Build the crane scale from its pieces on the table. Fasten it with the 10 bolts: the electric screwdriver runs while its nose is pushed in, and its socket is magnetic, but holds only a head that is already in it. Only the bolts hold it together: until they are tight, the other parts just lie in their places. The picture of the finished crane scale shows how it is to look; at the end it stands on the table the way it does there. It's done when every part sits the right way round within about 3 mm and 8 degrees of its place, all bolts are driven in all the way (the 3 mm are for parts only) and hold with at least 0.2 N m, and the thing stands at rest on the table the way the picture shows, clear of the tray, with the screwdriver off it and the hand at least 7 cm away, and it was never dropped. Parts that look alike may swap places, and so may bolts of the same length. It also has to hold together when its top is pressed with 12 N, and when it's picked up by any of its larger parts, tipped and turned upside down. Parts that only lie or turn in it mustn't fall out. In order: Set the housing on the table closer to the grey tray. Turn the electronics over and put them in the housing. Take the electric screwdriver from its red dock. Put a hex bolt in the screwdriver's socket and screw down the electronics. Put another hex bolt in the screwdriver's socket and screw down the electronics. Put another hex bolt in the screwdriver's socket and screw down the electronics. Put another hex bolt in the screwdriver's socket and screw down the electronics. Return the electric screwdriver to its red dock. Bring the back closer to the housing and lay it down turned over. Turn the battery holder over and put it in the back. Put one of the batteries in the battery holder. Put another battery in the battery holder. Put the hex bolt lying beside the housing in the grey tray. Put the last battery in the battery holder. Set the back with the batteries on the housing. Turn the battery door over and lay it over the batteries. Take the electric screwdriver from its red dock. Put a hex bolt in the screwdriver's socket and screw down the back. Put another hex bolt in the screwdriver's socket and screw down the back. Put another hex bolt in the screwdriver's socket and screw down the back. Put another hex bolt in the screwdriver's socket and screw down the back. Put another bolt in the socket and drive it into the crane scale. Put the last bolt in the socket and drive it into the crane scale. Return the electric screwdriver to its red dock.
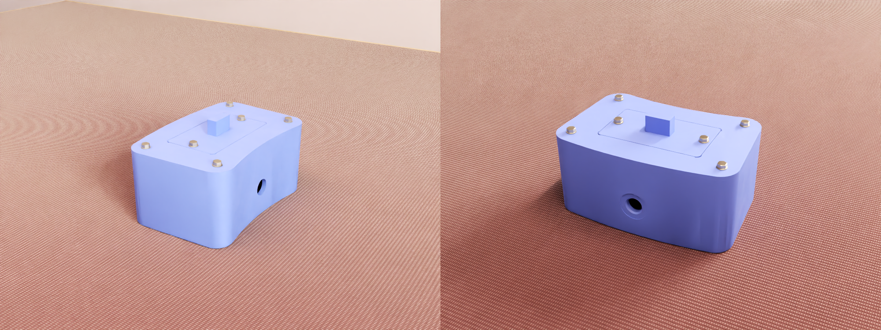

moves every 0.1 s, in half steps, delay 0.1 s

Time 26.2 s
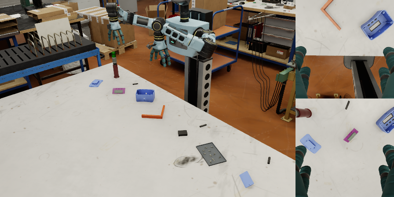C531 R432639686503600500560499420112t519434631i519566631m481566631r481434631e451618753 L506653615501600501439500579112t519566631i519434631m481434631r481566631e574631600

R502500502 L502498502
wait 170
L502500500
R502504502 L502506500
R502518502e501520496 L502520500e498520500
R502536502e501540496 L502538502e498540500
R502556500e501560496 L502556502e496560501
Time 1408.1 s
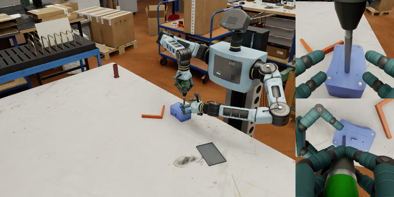C531 R539685579500600501425499566000t520496625i519506626m481510628r481485630e517630651 L541708574442531575579500561054t519535618i519465618m481465618r481535618e643683503

R500518500
R500520500
R500522500
R500524502
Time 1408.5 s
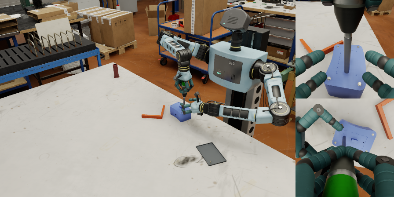C531 R539686579500600501425499566000t520496625i519506626m481510628r481485630e517631650 L541708574442531575579500561054t519535618i519465618m481465618r481535618e643683503

hold
R500524502
hold
R500526502
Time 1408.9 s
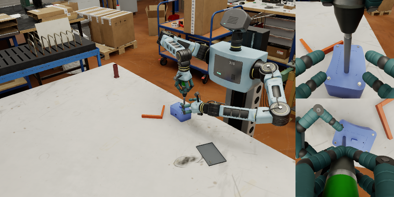C531 R539686579500600501425499566000t520496625i519506626m481510628r481485630e517631650 L541708574442531575579500561054t519535618i519465618m481465618r481535618e643683503

hold
R500524502
hold
hold
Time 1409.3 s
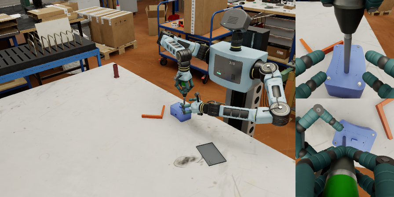C531 R539686579500600501425499566000t520496625i519506626m481510628r481485630e517631650 L541708574442531575579500561054t519535618i519465618m481465618r481535618e643683503

R500524502
hold
R500526502
hold
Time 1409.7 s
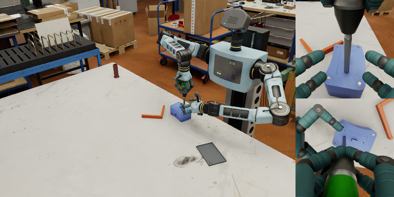C531 R539686579500600501425499566000t520496625i519506626m481510628r481485630e517631650 L541708574442531575579500561054t519535618i519465618m481465618r481535618e643683503

hold
hold
hold
hold
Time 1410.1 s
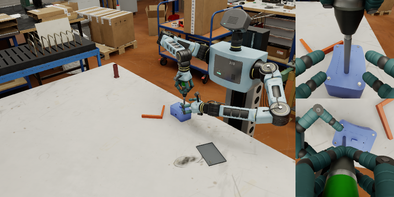C531 R539686579500600501425499566000t520496625i519506626m481510628r481485630e517631650 L541708574442531575579500561054t519535618i519465618m481465618r481535618e643683503

hold
hold
hold
R500526502
